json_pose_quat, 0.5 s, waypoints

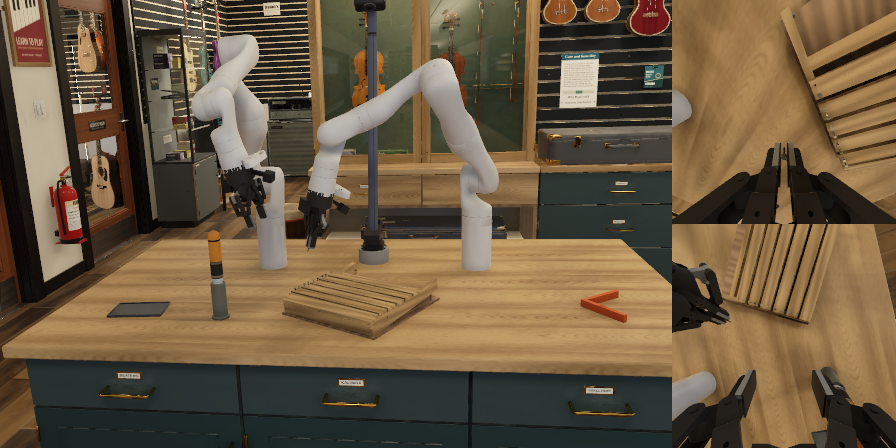R 434 -271 259, -12 25 -96, 96 -23 -18, 61. L 301 -150 158, 1 -23 -97, 83 54 -12, 6. Camera 2002 176 633, -96 -14 -24, -14 99 -4
{"right": {"position": [0.434, -0.271, 0.259], "rotation": [0.139, -0.782, -0.606, -0.030], "gripper": 0.061}, "left": {"position": [0.301, -0.150, 0.158], "rotation": [0.058, 0.467, 0.877, -0.102], "gripper": 0.006}}

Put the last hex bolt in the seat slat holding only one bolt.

{"right": {"position": [0.478, -0.290, 0.282], "rotation": [0.016, -0.825, -0.556, 0.103]}, "left": {"position": [0.296, -0.101, 0.135], "rotation": [0.011, 0.313, 0.949, -0.026], "gripper": 0.003}}
